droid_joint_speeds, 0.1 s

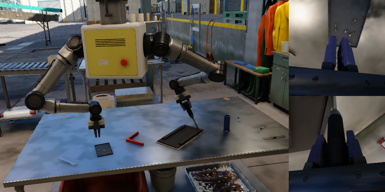R joints 36 58 -77 115 50 -101 61, 305 -358 188, -25 -43 -87, 4 -90 43, 35. L joints -39 36 -49 128 -14 -78 81, 18 168 110, 4 2 -100, 36 -93 -1, 8. Torso joints 540. Base. Camera -1382 -432 819, 93 20 -31, 19 -98 -5

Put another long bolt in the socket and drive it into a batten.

[0.04, 0.00, 0.02, 0.07, 0.04, -0.11, 0.03, 1.00, 0.00, 0.02, 0.01, 0.01, 0.01, 0.00, 0.00, 0.91, 0.000, 0.000, 0.000, 0.00]
